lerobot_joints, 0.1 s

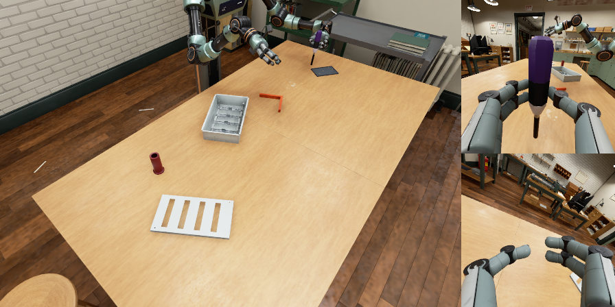R joints 30 29 106 16 -67 74, 701 -399 364, 92 -14 -36, 6 -87 49, 20, tips 0 -19 129, 12 18 131, -12 18 131. L joints 24 25 66 109 -86 3, 588 213 199, 25 -97 -5, -97 -25 1, 24, tips 0 21 145, 12 -20 146, -12 -20 146. Torso joints 689. Base. Camera 1208 -1264 877, -46 52 -72, 76 65 -1
{"right_j1.pos": 30.0, "right_j2.pos": 29.3, "right_j3.pos": 105.7, "right_j4.pos": 16.1, "right_j5.pos": -66.5, "right_j6.pos": 73.6, "right_grip.pos": 15, "right_thumb_x.pos": 0.0, "right_thumb_y.pos": -19.1, "right_thumb_z.pos": 129.0, "right_index_x.pos": 11.5, "right_index_y.pos": 17.6, "right_index_z.pos": 130.8, "right_middle_x.pos": -11.5, "right_middle_y.pos": 17.5, "right_middle_z.pos": 130.8, "left_j1.pos": 24.4, "left_j2.pos": 25.0, "left_j3.pos": 66.3, "left_j4.pos": 109.5, "left_j5.pos": -85.7, "left_j6.pos": 3.3, "left_grip.pos": 19, "left_thumb_x.pos": 0.0, "left_thumb_y.pos": 21.5, "left_thumb_z.pos": 145.2, "left_index_x.pos": 11.5, "left_index_y.pos": -19.9, "left_index_z.pos": 146.3, "left_middle_x.pos": -11.5, "left_middle_y.pos": -19.9, "left_middle_z.pos": 145.8, "t1.pos": 689.1, "forward.pos": 0.0, "left.pos": 0.0, "turn_left.pos": 0.0}

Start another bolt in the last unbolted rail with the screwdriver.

{"right_j1.pos": 29.9, "right_j2.pos": 29.4, "right_j3.pos": 105.7, "right_j4.pos": 16.1, "right_j5.pos": -66.6, "right_j6.pos": 73.6, "right_grip.pos": 15, "right_thumb_x.pos": 0.0, "right_thumb_y.pos": -18.4, "right_thumb_z.pos": 129.0, "right_index_x.pos": 11.5, "right_index_y.pos": 17.2, "right_index_z.pos": 130.7, "right_middle_x.pos": -11.5, "right_middle_y.pos": 17.2, "right_middle_z.pos": 130.8, "left_j1.pos": 23.6, "left_j2.pos": 28.9, "left_j3.pos": 63.2, "left_j4.pos": 113.3, "left_j5.pos": -80.4, "left_j6.pos": 0.7, "left_grip.pos": 8, "left_thumb_x.pos": 0.0, "left_thumb_y.pos": -1.4, "left_thumb_z.pos": 135.8, "left_index_x.pos": 11.5, "left_index_y.pos": -0.1, "left_index_z.pos": 138.5, "left_middle_x.pos": -11.5, "left_middle_y.pos": -3.1, "left_middle_z.pos": 139.8, "t1.pos": 689.2, "forward.pos": 0.0, "left.pos": -0.3, "turn_left.pos": 0.0}
